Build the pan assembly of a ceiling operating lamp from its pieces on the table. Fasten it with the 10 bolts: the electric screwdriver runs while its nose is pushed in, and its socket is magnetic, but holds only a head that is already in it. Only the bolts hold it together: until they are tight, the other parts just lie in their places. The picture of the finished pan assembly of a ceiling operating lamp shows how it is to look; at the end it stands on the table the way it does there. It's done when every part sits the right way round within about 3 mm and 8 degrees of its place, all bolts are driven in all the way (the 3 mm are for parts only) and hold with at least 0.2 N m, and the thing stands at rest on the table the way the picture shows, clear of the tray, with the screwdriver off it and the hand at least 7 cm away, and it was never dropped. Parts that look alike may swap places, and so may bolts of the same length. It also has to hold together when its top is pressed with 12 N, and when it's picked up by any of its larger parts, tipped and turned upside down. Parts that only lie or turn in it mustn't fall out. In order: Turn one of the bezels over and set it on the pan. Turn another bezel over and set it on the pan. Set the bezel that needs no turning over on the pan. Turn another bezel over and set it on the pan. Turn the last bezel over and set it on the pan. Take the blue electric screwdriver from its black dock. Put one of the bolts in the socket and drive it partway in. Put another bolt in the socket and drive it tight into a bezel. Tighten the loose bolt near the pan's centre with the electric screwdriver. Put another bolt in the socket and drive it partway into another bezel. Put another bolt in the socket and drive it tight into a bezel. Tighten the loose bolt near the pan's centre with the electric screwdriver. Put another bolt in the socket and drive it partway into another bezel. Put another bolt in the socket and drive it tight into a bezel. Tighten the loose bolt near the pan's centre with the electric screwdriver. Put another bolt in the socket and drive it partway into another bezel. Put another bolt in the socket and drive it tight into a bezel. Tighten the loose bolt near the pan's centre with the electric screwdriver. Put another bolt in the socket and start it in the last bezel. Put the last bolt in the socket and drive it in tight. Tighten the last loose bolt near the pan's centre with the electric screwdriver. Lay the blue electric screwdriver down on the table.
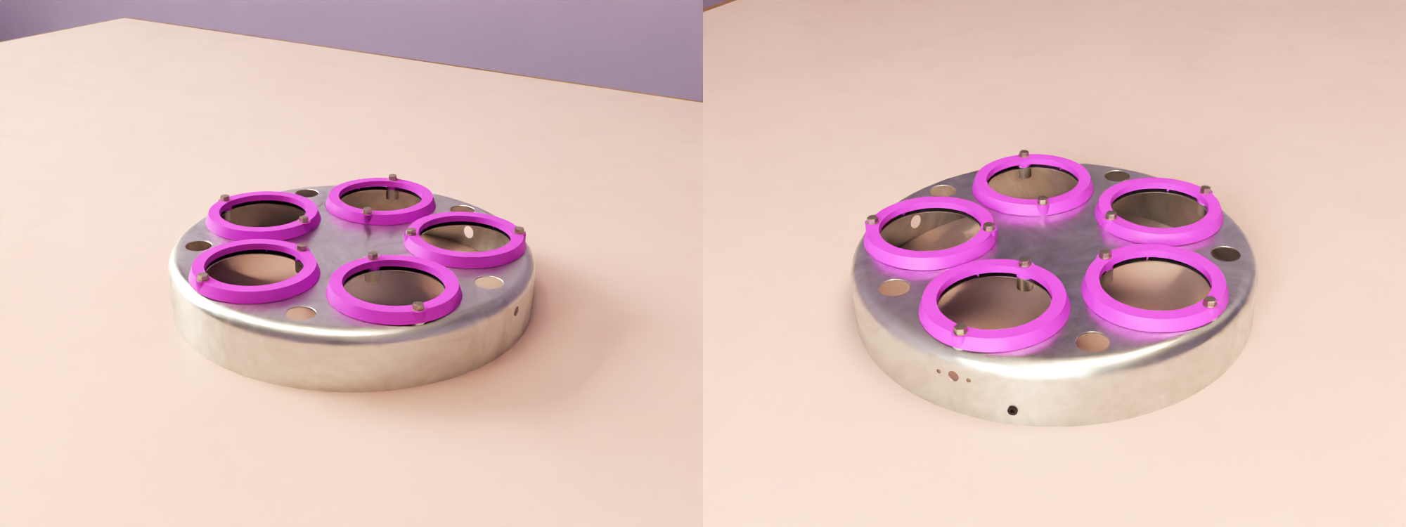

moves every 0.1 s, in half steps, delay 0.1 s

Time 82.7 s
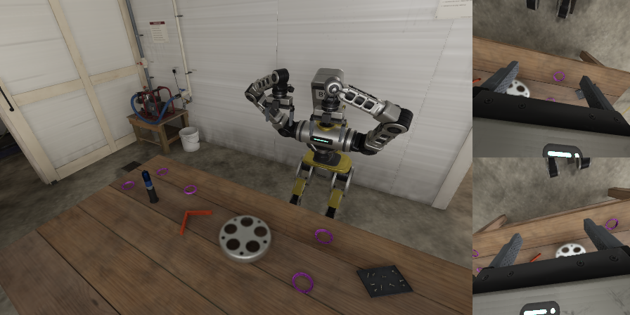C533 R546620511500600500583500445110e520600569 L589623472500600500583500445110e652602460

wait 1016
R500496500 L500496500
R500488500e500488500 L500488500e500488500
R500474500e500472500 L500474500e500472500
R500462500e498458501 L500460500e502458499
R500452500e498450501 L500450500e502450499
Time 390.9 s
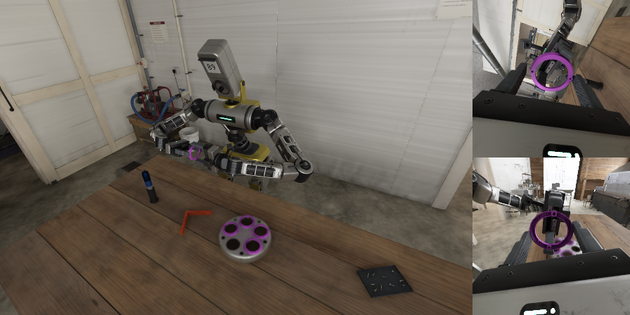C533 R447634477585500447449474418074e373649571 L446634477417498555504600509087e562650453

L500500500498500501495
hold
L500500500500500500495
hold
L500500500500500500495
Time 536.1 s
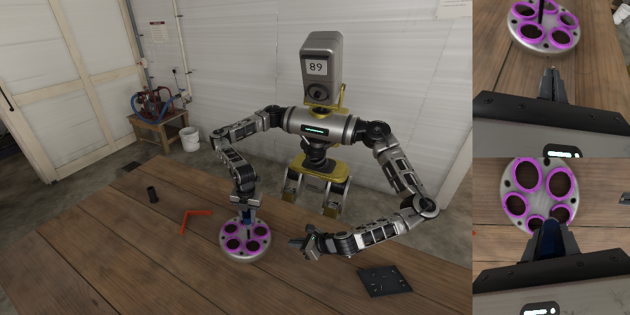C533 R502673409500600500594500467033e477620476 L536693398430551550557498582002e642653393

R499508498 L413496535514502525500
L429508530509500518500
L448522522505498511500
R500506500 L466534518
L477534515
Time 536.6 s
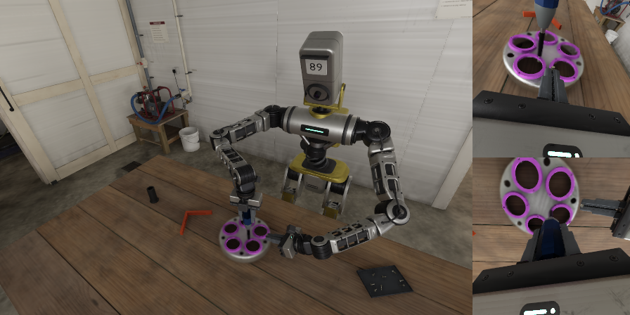C533 R502673409500600500594500467033e477620476 L519696406424537554558500582002e628662399

L488530510
L497522502
L499518498
L501518497
L502514499
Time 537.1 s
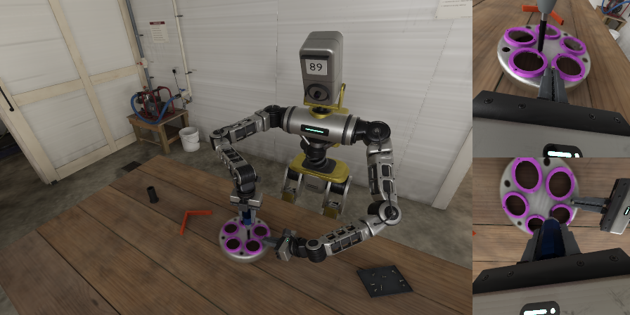C533 R502673409500600500594500467033e477620476 L517701407424537554558500582002e625664402

R499504498
R499502498
R499500498
hold
hold
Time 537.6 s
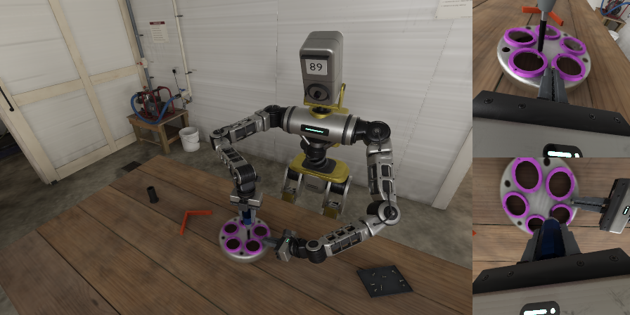C533 R502673409500600500594500467033e477620476 L517702407424536554558501582002e625665402

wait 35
R500502500
R500498500
R500494500
R500490500
R500482500
R499474498
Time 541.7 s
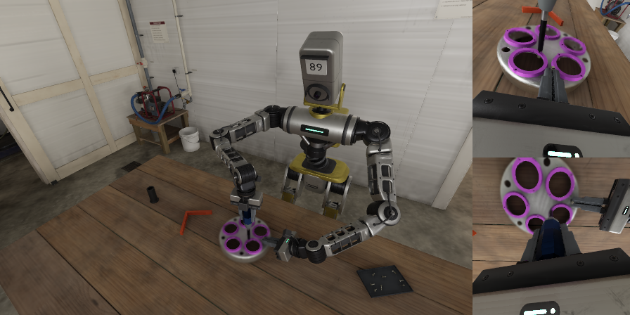C533 R502672409500600500594500467033e477620476 L517702407424536554558500582002e625665402

R499474498
R499482498
hold
hold
hold
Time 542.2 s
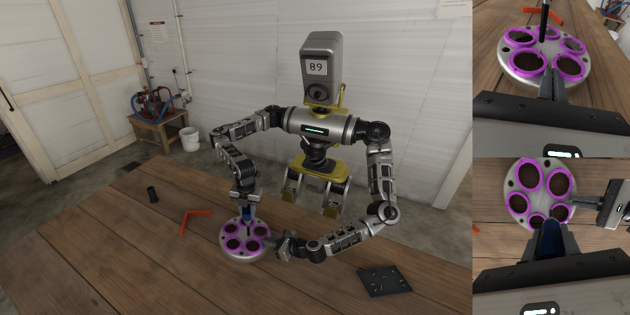C533 R502667409500600500594500467033e477618476 L517702407424536554558501582002e625665402

hold
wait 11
R502484499 L503502498
R503464498 L503488498499500498500
R518452491 L511478488503500505500
R537452480 L519476478509500513500e515500497
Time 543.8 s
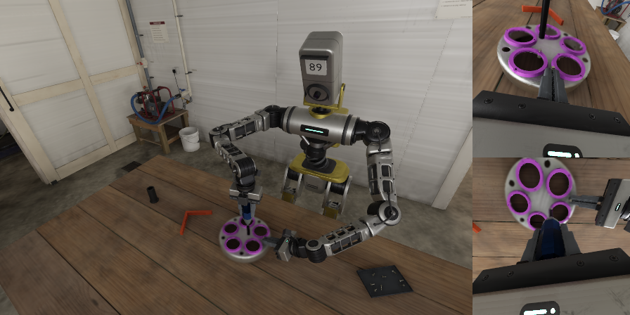C533 R502663408500600500594500467033e478615475 L518700407424536554558500582002e626664401

R551466472e530476461 L527486472513500516500
R560484468 L528488470514500517500e508510509
R566496466e540494455 L525488472511502517500
R568496465 L520486475510500515500
R558504472 L515498486505500508500
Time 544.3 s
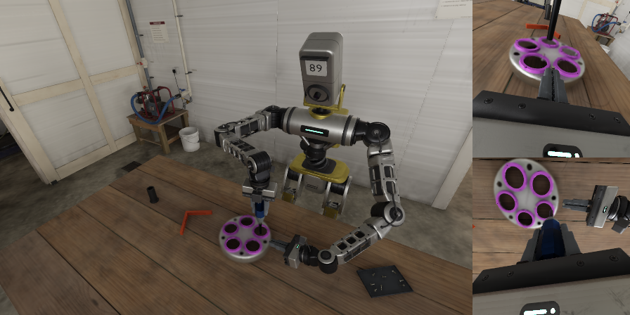C533 R518657400500600500594500467033e487612463 L524696399420520557558501581002e629667402

R542496477 L506496494502500503500
R524498489 L500500500
hold
hold
R500498500
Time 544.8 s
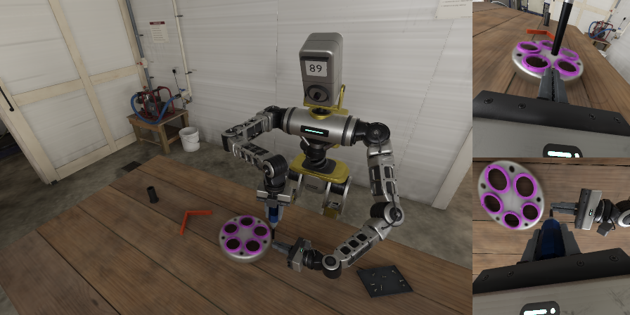C533 R525658396500600500594500467033e492612460 L526696398420516557558500582002e629667402

hold
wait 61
R501504502
R503512505
R503518505
R502518503
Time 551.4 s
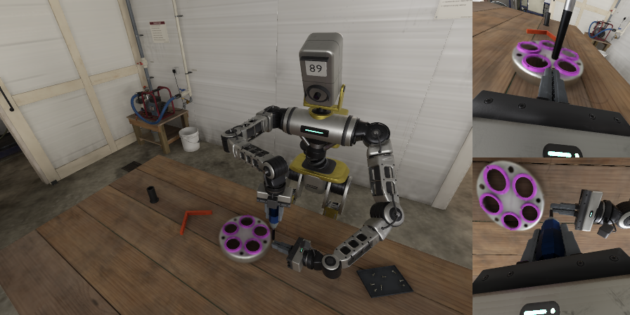C533 R526660397500600500594500467033e491614460 L525696398420516557558500582002e629667402

R501514502
R500508500 L500498500
R500504500
R501504502
R501504502
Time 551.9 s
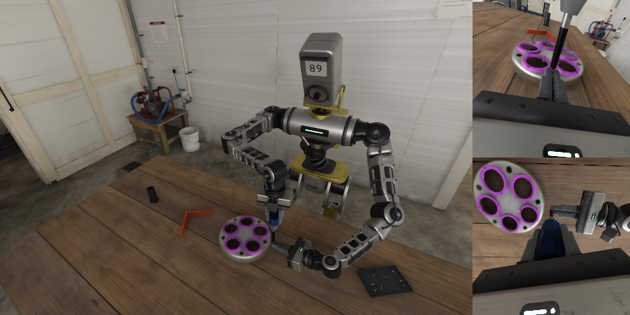C533 R526663397500600500594500467033e491615460 L525696398420517557558500582002e629667402

R498506501
R498508501
R498510501 L500496500
R500512500
R501514502
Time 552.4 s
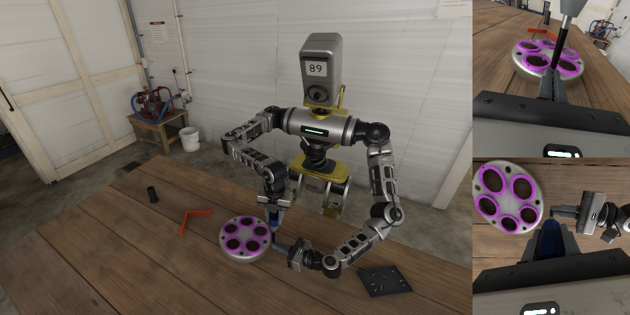C533 R526664397500600500594500467033e491616460 L526696398420518557558500582002e629667402

R501512502
hold
hold
hold
R500502500
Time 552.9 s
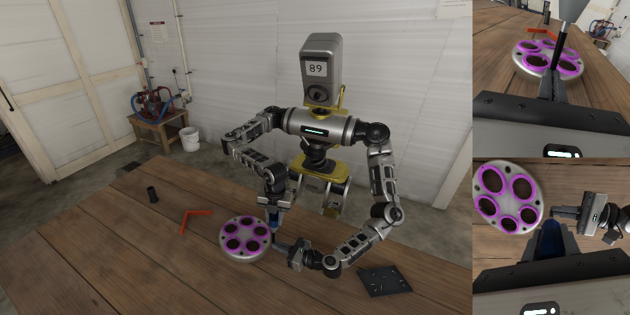C533 R526665397500600500594500467033e491616460 L526696398420517557558500582002e629667402

R500498500
R500496500
R503498501
R503500501 L501498502501500502500
hold
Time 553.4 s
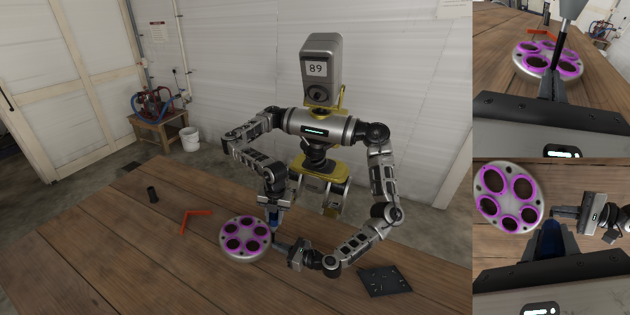C533 R526664397499600500594501467033e491616460 L526696398420517557558500582002e629667402

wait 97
L500500500500500500514
L500500500500500500509
hold
hold
hold
hold
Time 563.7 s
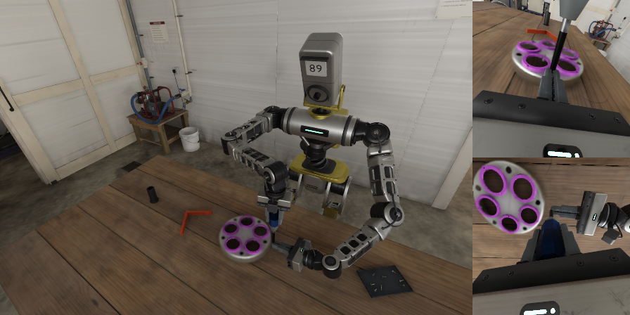C533 R526664397500600500594500467033e491616460 L526696398420516557558500582011e629667402

L500500500
hold
R492492498 L508496495
R478486495 L522486486
R457492490 L545482478499500491500
R436510482e489496509 L568486472497498481500e565466479
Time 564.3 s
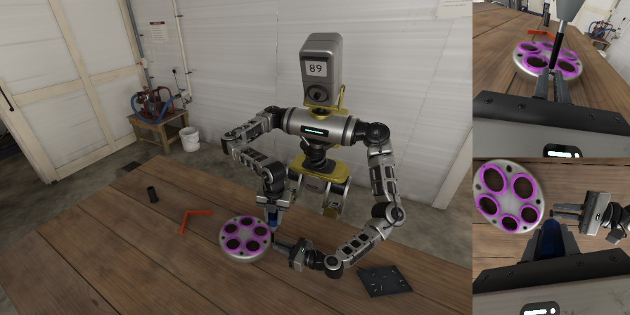C533 R523663397500600500595500467033e490616461 L529694396420517557558500582011e634665401

R430520481 L586494470494496468500
R445516486 L595504474493494459500
R468508492 L600510477491492453500
R486500497 L602510476490492452500
L601506475490490452500
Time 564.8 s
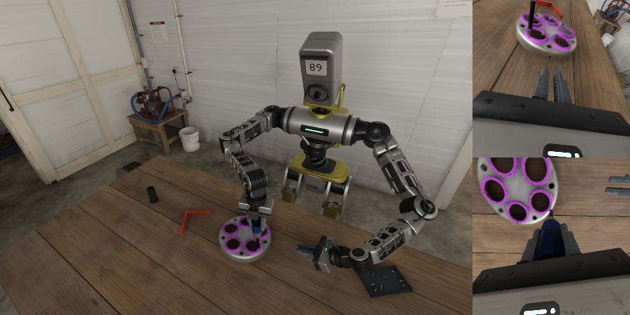C533 R509667393500600500594500467033e489616462 L553694389428547550551487585011e656651395

L601506475488488453500
L601508475488486456500
L601508475488486456500
L602508474486484454503
L602506474485482455500
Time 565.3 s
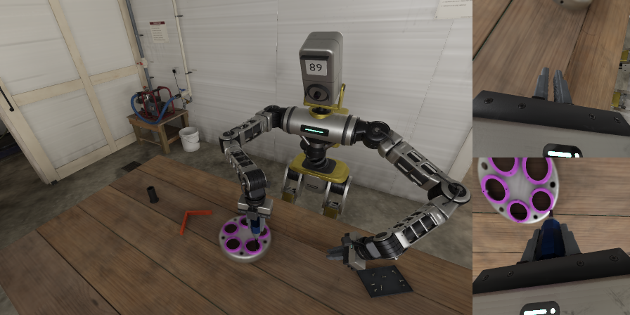C533 R509667393500600500594500467033e489616462 L579696382449579535532479592012e671636396

L602506474483482456496
L602504474481482457500
L604502472480480458500
L606500471479480461500
L598508474480480463500
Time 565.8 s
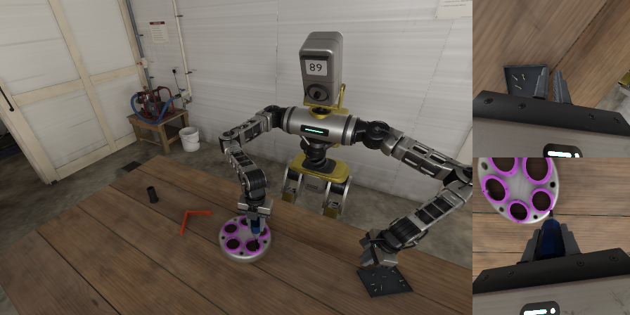C533 R509667393500600500594500467033e489616462 L607697374480597513507488599010e681626401

L584526478481482467500
L559538485486488478500
L531538492493494490500
L511526498
L500512500
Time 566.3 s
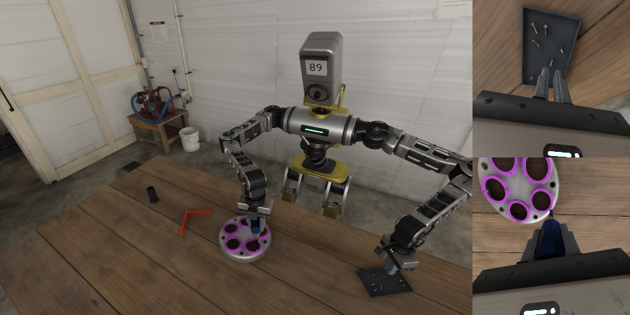C533 R509667393500600500594500467033e489616462 L623704370500600500494500600010e683626403

L500502500
hold
L500500500
hold
hold
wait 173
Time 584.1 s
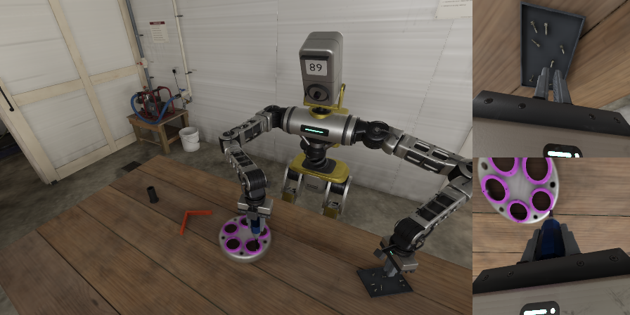C533 R509667393500600500594500467033e489616462 L623705370500600500494500600010e683626403

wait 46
R501502502 L498510501499498498500
R502506503 L498524501499496498500e491504494
R502508506 L498528501500496500500
R501508504 L500522500
R499508503 L501514502
R501506502 L500508500
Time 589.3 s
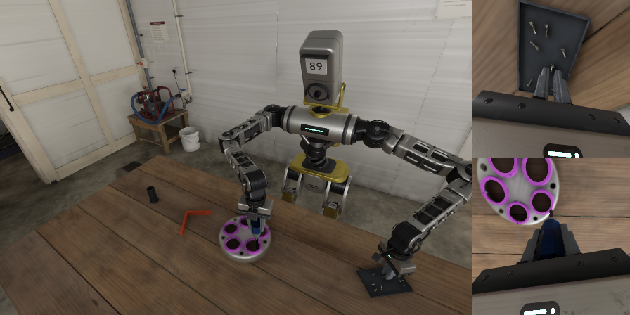C533 R509669394500600500594500467033e488617463 L623710370500600500492500600010e682627402

R500504500 L500506500
R500502500 L500506500
R502500499 L502504499
R503498498 L500504500
hold
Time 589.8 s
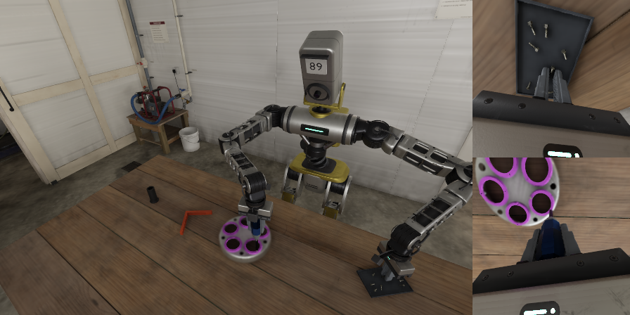C533 R510671394500600500594500467033e488618463 L623712370500600500492500600010e681628401

R501498502
R499498503
R498498504
R497498502
R496498501
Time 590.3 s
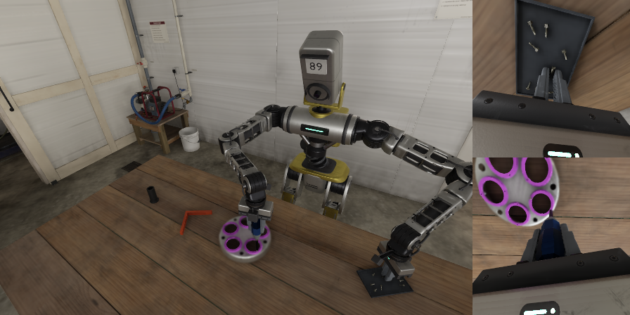C533 R509671394500600500594500467033e488618463 L623712370500600500492500600010e681628401

R498498497
R500498493
R504498495
R506498498
R506498501
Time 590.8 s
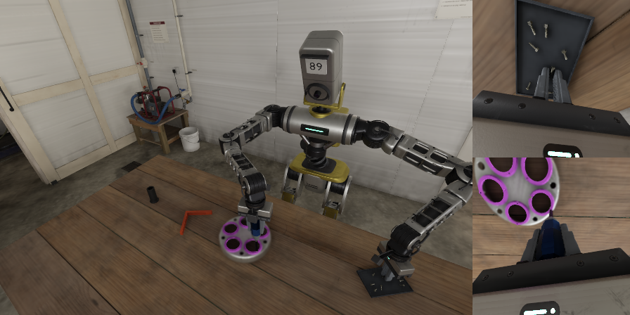C533 R509671393500600500594500467033e489618462 L623712370500600500492500600010e681628401

R503498505
hold
R497500499
hold
hold
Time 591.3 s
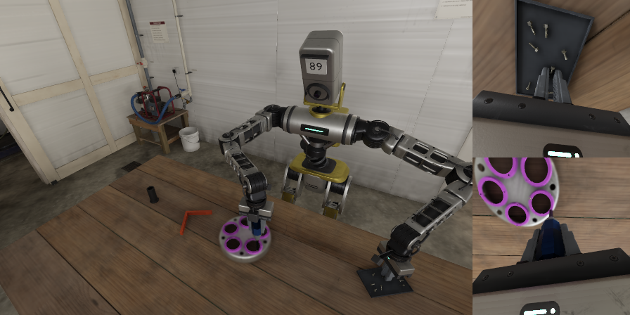C533 R510671394500600500594500467033e488618463 L623712370500600500492500600010e681628401

hold
hold
hold
hold
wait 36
R500498500 L500502500500500500490
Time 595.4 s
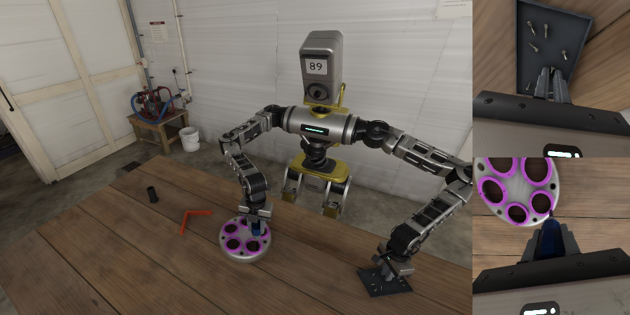C533 R510671394500600500594500467033e488618463 L623712370500600500492500600010e681628401

R500500500
R500502500
R498504501
hold
R499502498
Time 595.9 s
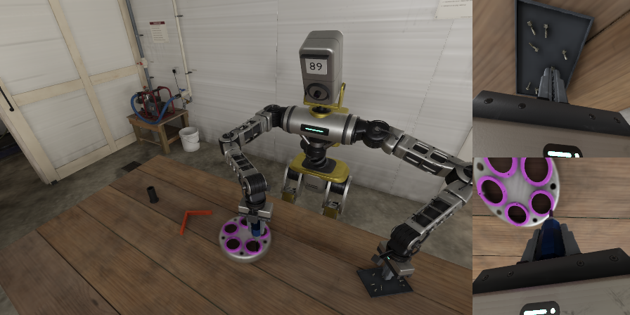C533 R509672394500600500594500467033e488619463 L623712370500600500492500600002e681628401

hold
R500502500
hold
hold
hold
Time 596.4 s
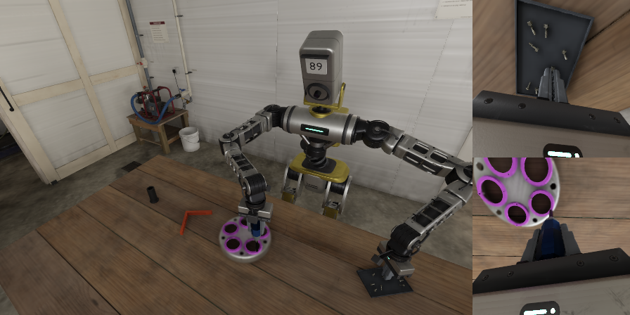C533 R509672394500600500594500467033e488619463 L623712370500600500492500600002e681628401

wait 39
L500496500
R499502498 L500476500
L489456502502502503500
R501502497 L460446512508508512500
R502502499 L432450523512514518500
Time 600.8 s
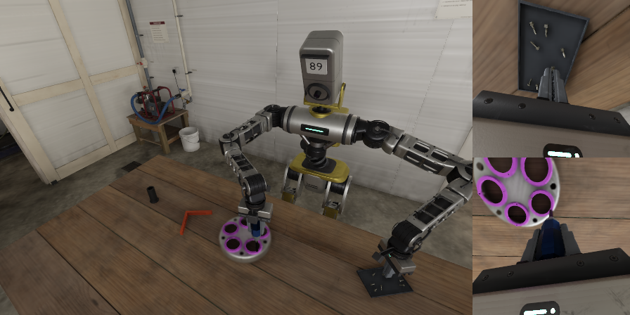C533 R509672394500600500594500467033e488619463 L621705370498600501493499600002e682626402

L408468532516518525500
R501502502 L397486536518520531500
R498502501 L390494536518520534500e463526476
R498502501 L388494537515520533500
L390492536515520533500
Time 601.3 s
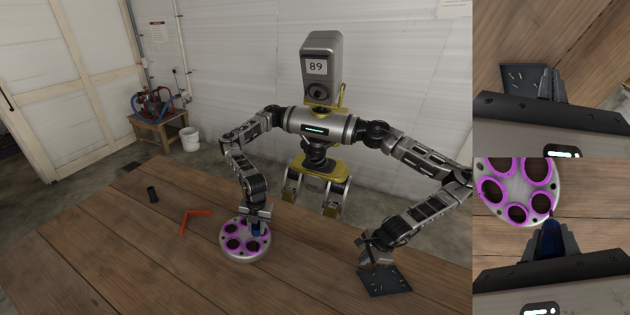C533 R509672394500600500594500467033e488619463 L595699379474595518513485598002e673632396

R497502499 L395492538513520534500
R499504498 L399492535511518536500
R500508500 L397490536512518537500
R500508500 L395488538512516537500
R500508500 L396486535510516537500
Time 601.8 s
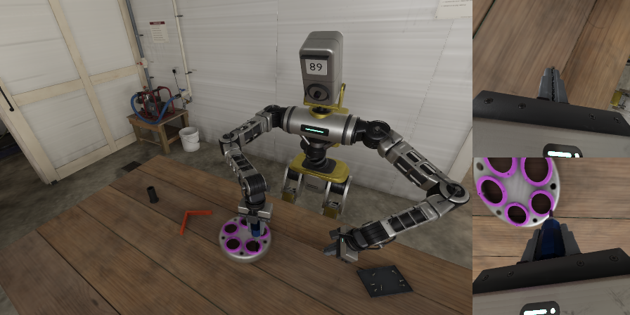C533 R509672394500600500594500467033e488619463 L567697389451579536536481592002e660643393

L395488533508514538500e440540496
R500508500 L393488530506514539500
L395490530506512539500
R498506501 L398490531506510539500
R497506499 L400490530506510539500
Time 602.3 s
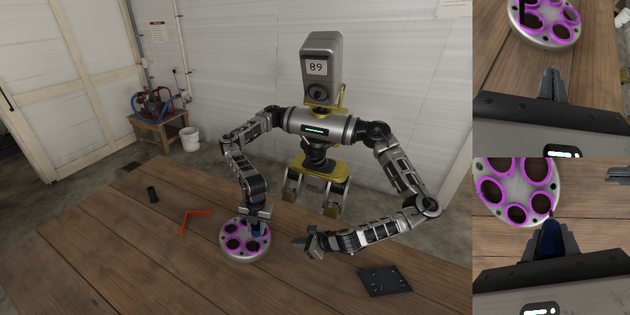C533 R509673394500600500594500467033e488619463 L539693398432555548552490585002e643655394

L408496527504508536500
L427512524504504524500
R500508500 L449526521500502512500
L467534519
L479536516
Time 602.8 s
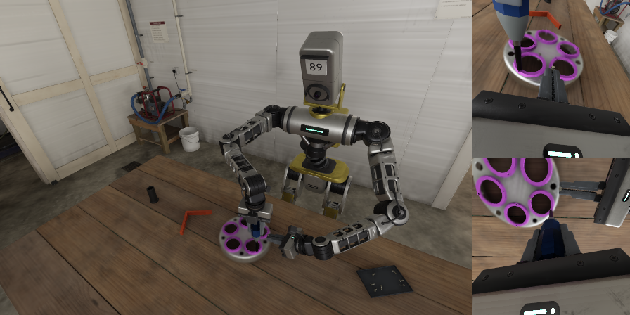C533 R509673394500600500594500467033e488620463 L520696405425537554558500581002e627664401

L489530509
L496522505
L499518503
R500508500 L500514500
hold
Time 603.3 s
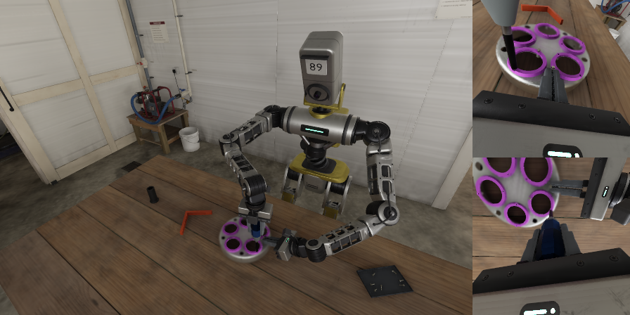C533 R509673394500600500594500467033e488620463 L518701407424537554558500581002e625666403

L502512499
hold
hold
hold
hold
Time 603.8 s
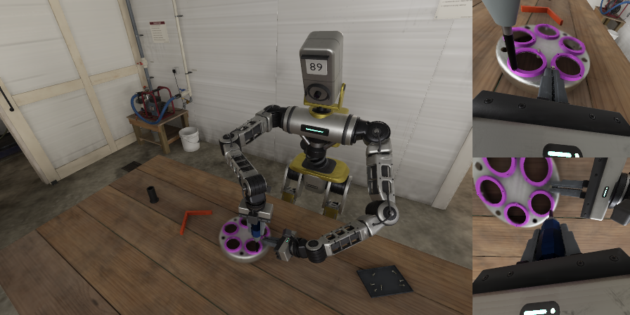C533 R509673394500600500594500467033e488620463 L518701407424537554558500581002e625666403

hold
hold
hold
hold
hold
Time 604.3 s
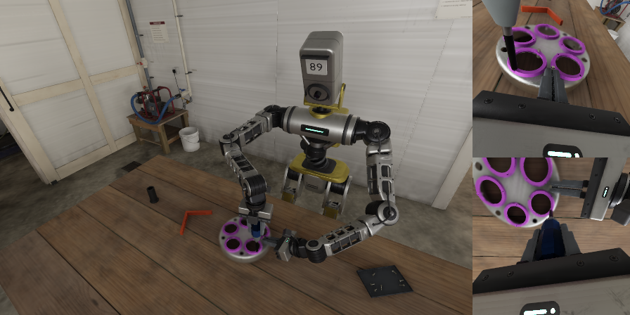C533 R509673394500600500594500467033e488620463 L518701407424537554558500581002e625666403

hold
hold
hold
hold
hold
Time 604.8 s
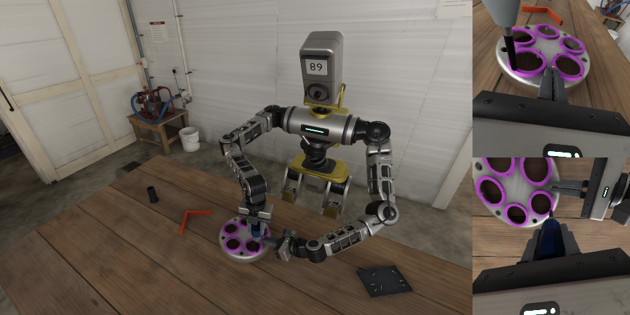C533 R509673394500600500594500467033e488620463 L518701407424537554558500581002e625666403

hold
hold
hold
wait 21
R499508498
hold
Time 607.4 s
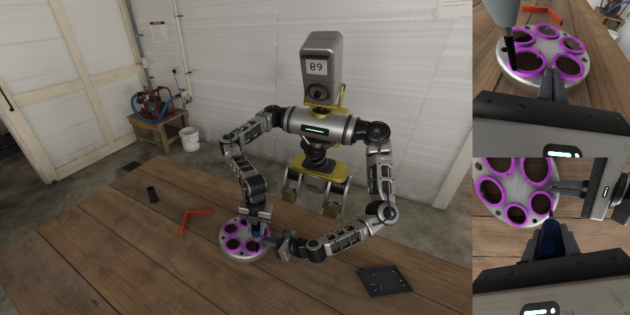C533 R509673394500600500594500467033e488620463 L518701407424537554558500581002e625666403

R500508500
hold
hold
R499508498
hold
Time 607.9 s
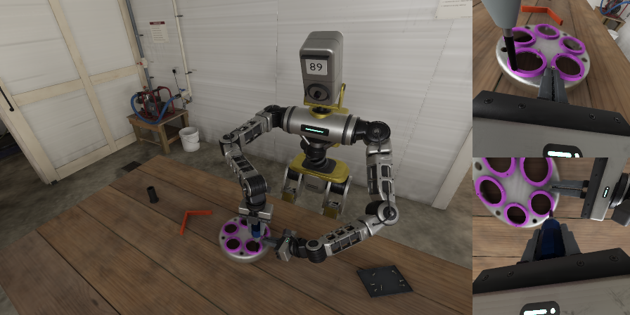C533 R509674394499600500594500467033e488620463 L518701407424537554558500581002e625666403

hold
hold
hold
hold
hold
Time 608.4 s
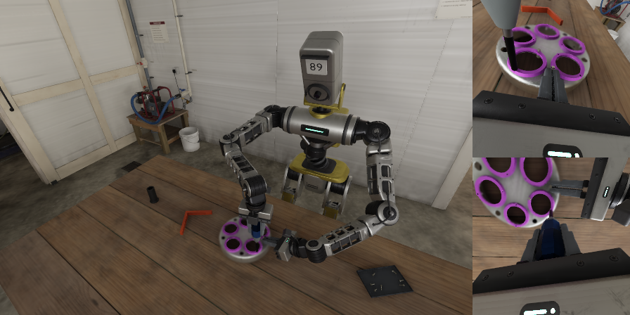C533 R509674394500600500594500467033e488620463 L518701407424537554558500581002e625666403

hold
hold
hold
hold
hold
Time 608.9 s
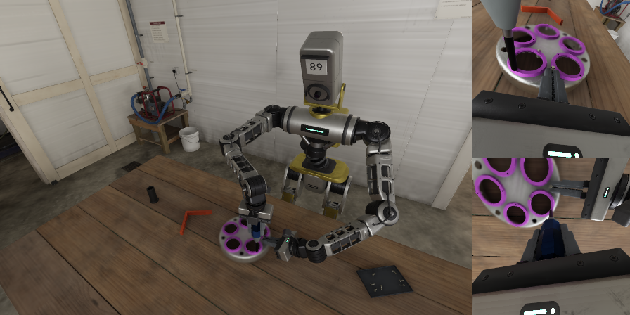C533 R509674394499600500595500468033e488620463 L518701407424537554558500581002e625666403

hold
hold
hold
hold
hold
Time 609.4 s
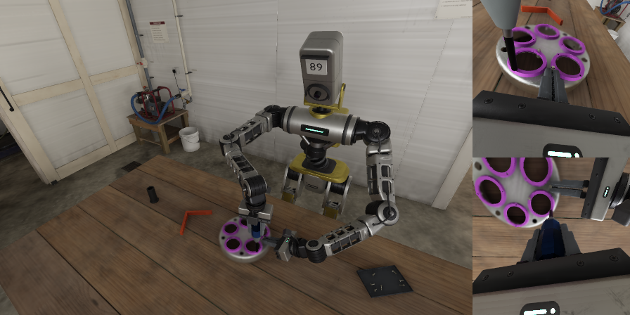C533 R509674394499600500594500467033e488620463 L518701407424537554558500581002e625666403

hold
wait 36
R500500500
R500494500
R499490498
R499484498
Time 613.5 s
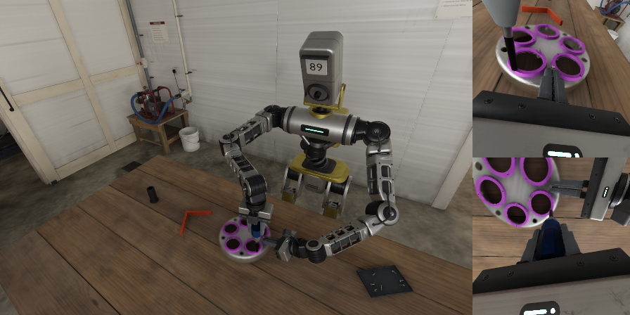C533 R509673394500600500594500467033e488620463 L518701407424536554558500581002e625666403

R498476501
R496472508
R487478523
R479486538
R476494544e464494540
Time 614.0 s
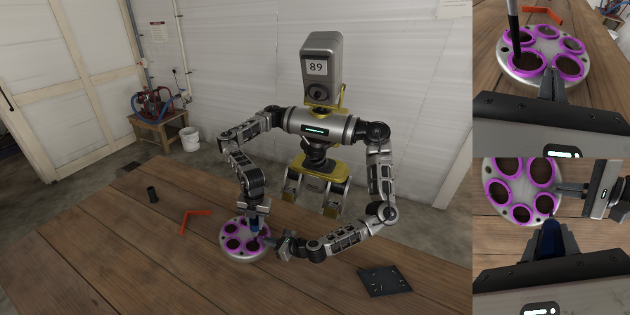C533 R507668399500600500594500467033e484618467 L518701407424537554558500581002e625666403

R478494543 Le501498497
R480494539
R483494533
R488494518
R494498506
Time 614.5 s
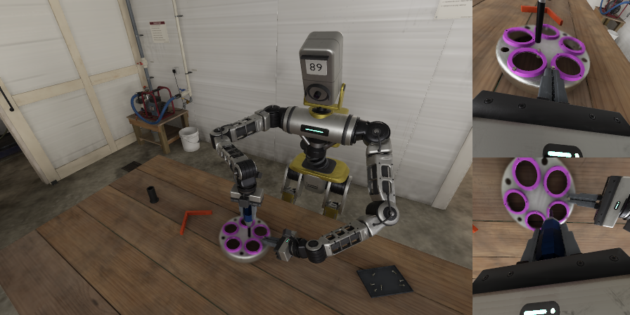C533 R502667408500600499594500467033e477618475 L518701407424537554558500581002e625666403

hold
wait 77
R500500500
R499508503
R501514504
R499516503
